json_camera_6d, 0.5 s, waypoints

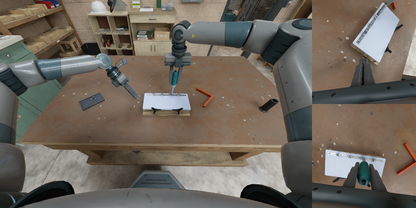R 109 -137 643, 1 64 77, 100 0 -1, 32. L -130 -50 676, 51 62 59, 57 26 -78, 3. Base. Camera 569, 0 -64 -77
{"right": {"position": [0.109, -0.137, 0.643], "rotation": [0.010, -0.772, 0.636, 1.000, 0.004, -0.012], "gripper": 0.032}, "left": {"position": [-0.130, -0.050, 0.676], "rotation": [0.638, -0.737, 0.222, 0.573, 0.263, -0.776], "gripper": 0.003}, "base": [0.000, 0.000, 0.000]}

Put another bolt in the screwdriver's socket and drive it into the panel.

{"right": {"position": [0.110, -0.134, 0.647], "rotation": [0.010, -0.774, 0.633, 1.000, 0.005, -0.010], "gripper": 0.000}, "left": {"position": [0.004, -0.059, 0.661], "rotation": [0.738, -0.559, -0.378, 0.122, 0.662, -0.739], "gripper": 0.000}, "base": [0.000, 0.000, 0.000]}
